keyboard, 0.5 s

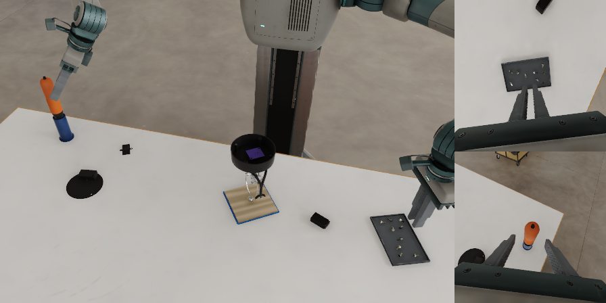R -515 671 1002, -57 82 -5, -9 0 100, 76. L 465 794 601, 0 100 0, -12 0 99, 13. Base. Camera 1626, 0 68 73, 100 1 0

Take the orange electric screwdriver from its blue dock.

L> d9 f4 s2 x3
